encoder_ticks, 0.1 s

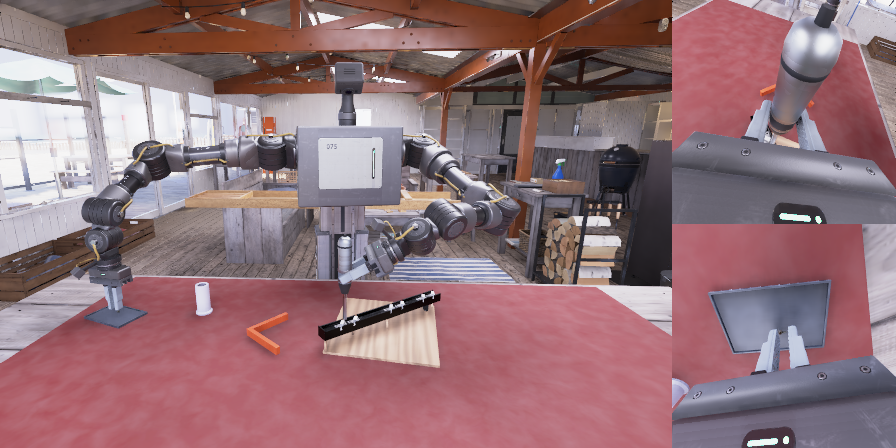R joints 63 89 -99 76 -55 8 -79, 277 -732 29, 0 0 -100, -38 -93 0, 14. L joints 62 23 -73 94 -44 8 -124, 500 -70 181, -8 -88 -47, -100 9 0, 35. Torso joints 740. Base. Camera 1359 -188 527, -96 11 -24, 11 99 0
2763,3059,922,2908,1426,2139,1154,14,2756,2306,1221,3123,1545,2142,637,35,740,0,0,2048

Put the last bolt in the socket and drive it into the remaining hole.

2758,3065,928,2913,1425,2138,975,14,2756,2308,1222,3126,1545,2141,638,0,740,0,0,2048
